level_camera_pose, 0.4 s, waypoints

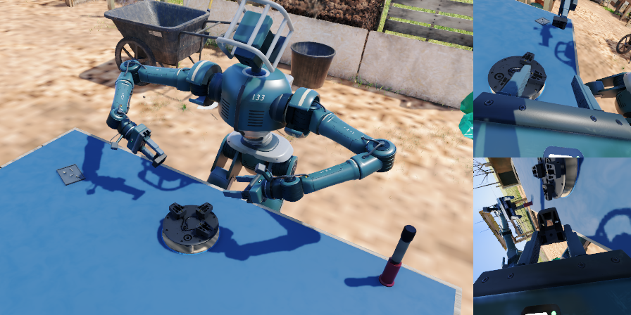R -231 809 1138, 78 45 -43, -38 89 23, 41. L 46 786 963, -81 37 45, 47 -4 88, 74. Base. Camera 980, 4 57 82, 100 -7 0
R442702534578545457462589523041 L511697491419537545547496588074 B500500500

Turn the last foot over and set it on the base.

R469693513587506451494600503032 L496693494412502548548500588074
